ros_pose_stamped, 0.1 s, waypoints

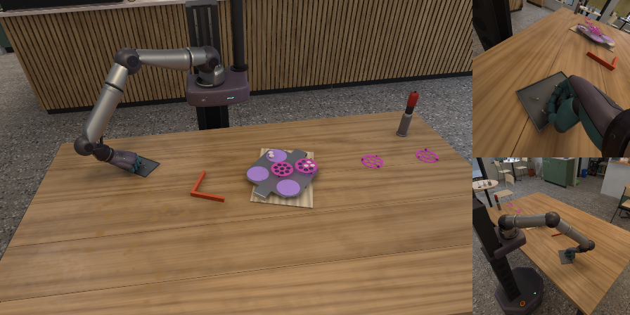R 352 -356 -1, -35 0 -94, 1 100 0, 0, tips 17 39 106, 19 52 108, 7 43 70, -10 40 63, -21 40 57. Base. Camera 1452 13 877, -78 5 -62, 10 99 -4
pose: {position: {x: 0.3521, y: -0.3565, z: -0.0013}, orientation: {x: -0.006, y: -0.984, z: -0.001, w: 0.176}}
gripper: {position: 0.0000}
thumb: {thumb_x: 0.0175, thumb_y: 0.0385, thumb_z: 0.1058}
index: {index_x: 0.0191, index_y: 0.0516, index_z: 0.1077}
middle: {middle_x: 0.0066, middle_y: 0.0434, middle_z: 0.0705}
ring: {ring_x: -0.0097, ring_y: 0.0403, ring_z: 0.0628}
little: {little_x: -0.0209, little_y: 0.0397, little_z: 0.0568}
base: {forward: 0.0000, left: 0.0000, turn_left: 0.000}

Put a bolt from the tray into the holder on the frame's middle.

pose: {position: {x: 0.3521, y: -0.3566, z: -0.0001}, orientation: {x: -0.006, y: -0.985, z: 0.001, w: 0.174}}
thumb: {thumb_x: 0.0176, thumb_y: 0.0397, thumb_z: 0.1053}
index: {index_x: 0.0190, index_y: 0.0502, index_z: 0.1063}
middle: {middle_x: 0.0066, middle_y: 0.0434, middle_z: 0.0697}
ring: {ring_x: -0.0098, ring_y: 0.0410, ring_z: 0.0620}
little: {little_x: -0.0213, little_y: 0.0402, little_z: 0.0554}
base: {forward: 0.0000, left: -0.0003, turn_left: 0.000}
